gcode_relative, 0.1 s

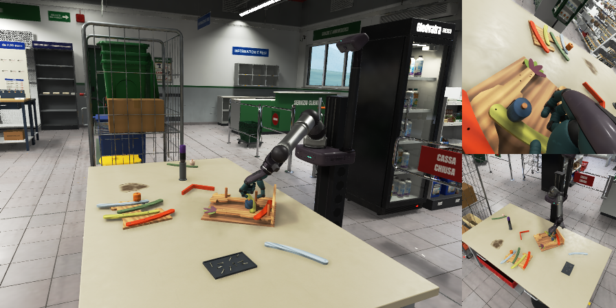R 680 390 62, 0 1 -100, 92 -40 0, 23, tips 16 21 107, 16 73 108, 6 44 74, -10 40 66, -21 39 59. Base. Camera 1309 1610 573, -38 -90 -22, -92 38 3

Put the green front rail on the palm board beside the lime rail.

G91 G1 X0.0 Y0.0 Z0.0 A0.0 B0.0 C0.0 S22.6
